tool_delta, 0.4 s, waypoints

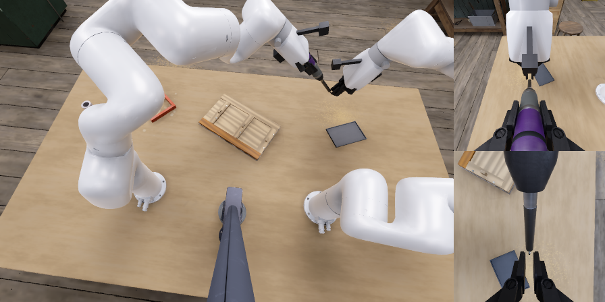R 418 588 523, -31 95 3, 11 0 99, 11. L 275 491 541, 77 63 -9, -12 0 -99, 29. Camera 785, 0 91 41, 100 0 0

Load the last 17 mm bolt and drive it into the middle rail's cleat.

R534466511502511495500 L477506455500484500471
